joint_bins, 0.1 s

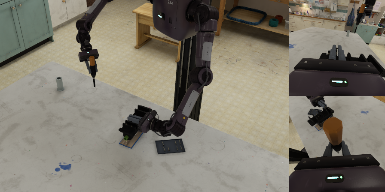R joints 50 69 -76 93 -38 26 37, 487 -220 239, 19 74 -65, 97 -25 0, 28. L joints 22 25 -19 34 -75 40 156, 501 160 144, 42 -91 -6, -91 -42 3, 6. Torso joints 889. Base. Camera 1302 1258 1332, -50 -62 -61, -78 62 1

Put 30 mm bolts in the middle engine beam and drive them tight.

128 128 128 128 128 128 128 1 129 128 127 127 128 129 128 8 128 128 128 128
